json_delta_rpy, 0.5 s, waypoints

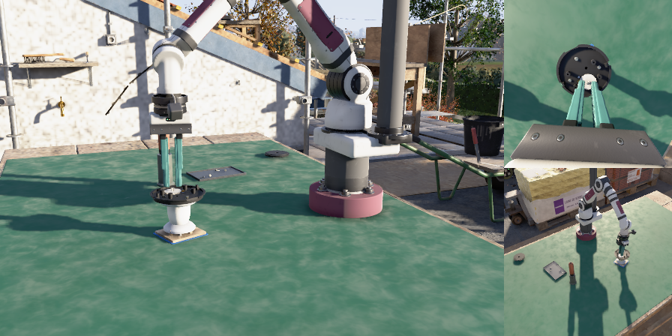R 411 16 109, 1 -1 -100, 98 -18 1, 12. Camera 615 1044 391, -33 -91 -24, -94 34 -1

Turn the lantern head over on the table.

{"arm": {"position": {"x": -43.8, "y": -55.7, "z": 40.5}, "rotation": {"roll": -2.5, "pitch": -0.6, "yaw": -8.2}, "grip": 0.63}}
